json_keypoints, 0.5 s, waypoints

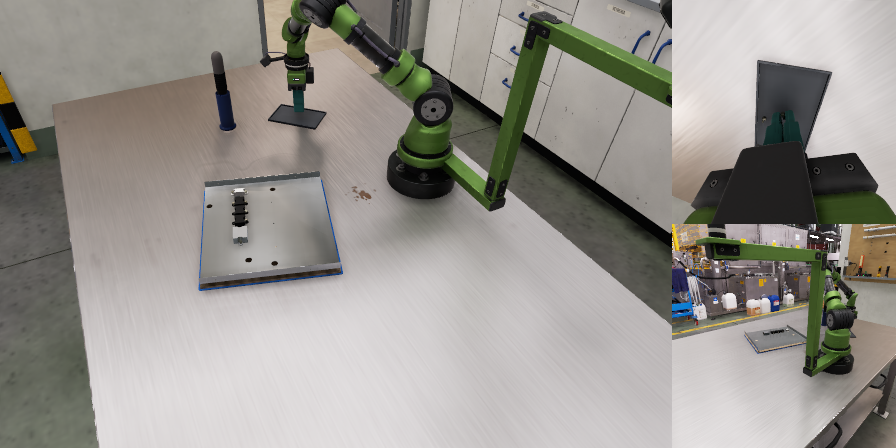R 156 -409 35, 0 0 -100, 44 90 0, 6. Camera 634 802 752, -33 -66 -67, -90 44 0
{"arm": {"points": [156.1, -408.4, 155.1, 150.0, -420.5, 35.2, 161.5, -396.9, 35.1]}}

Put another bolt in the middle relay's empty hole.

{"arm": {"points": [154.5, -413.1, 151.5, 140.8, -420.3, 31.5, 168.1, -406.5, 31.5]}}
